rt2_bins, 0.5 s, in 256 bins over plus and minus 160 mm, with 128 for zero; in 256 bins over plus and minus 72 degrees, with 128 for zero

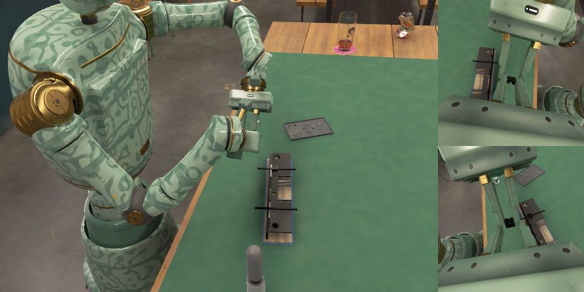R 465 -14 175, 1 71 -70, 100 -2 0, 34. L 466 9 185, 0 -71 -70, -100 0 0, 18. Base. Camera 691 -845 856, -27 74 -62, 96 27 -9

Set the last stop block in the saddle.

0 128 128 128 128 128 128 254 128 128 128 128 128 128 255 128 128 128
